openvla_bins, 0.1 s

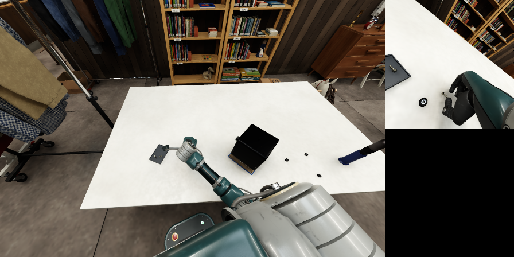R -33 123 784, -1 56 83, 11 -83 55, 5, tips 18 33 107, 18 62 108, 6 44 74, -10 40 66, -21 39 59. Base. Head -22 52. Camera 715, 0 -61 -79

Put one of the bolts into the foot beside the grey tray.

128 128 130 126 140 124 12 128 128 128 128 128 128 128 128 128 128 128 128 128 128 128 128 128 128 128 128
